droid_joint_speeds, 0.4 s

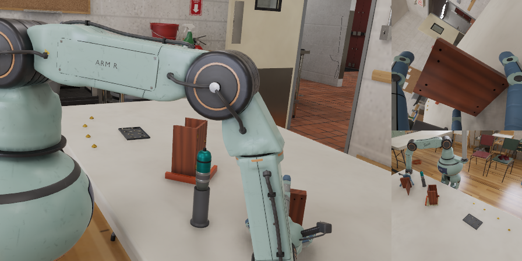R joints 47 84 79 87 94 15, 497 -198 71, 69 72 0, 0 0 -100, 142, tips 0 -82 147, 71 41 147, -71 41 147. Torso joints 321. Base. Camera -82 -750 494, 50 82 -29, 86 -50 6

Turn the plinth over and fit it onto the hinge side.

[0.00, 0.00, 0.00, 0.00, 0.00, 0.00, 0.07, 0.000, 0.014, 0.000, -0.011, -0.007, -0.002, 0.014, -0.008, -0.002, 0.000, 0.000, 0.000, 0.000]
